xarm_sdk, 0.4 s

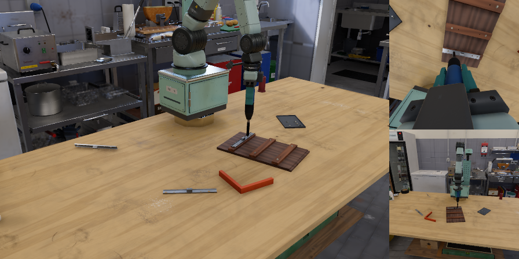R 327 6 183, 1 1 -100, 58 -82 0, 36. Camera 1220 -1065 647, -69 60 -40, 66 75 0
arm.set_servo_cartesian([327.5, 5.9, 182.5, -179.8, -0.6, 35.4])
arm.set_gripper_position(324)

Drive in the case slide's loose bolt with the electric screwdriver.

arm.set_servo_cartesian([327.4, 5.9, 181.5, -179.8, -0.6, 35.4])
arm.set_gripper_position(0)
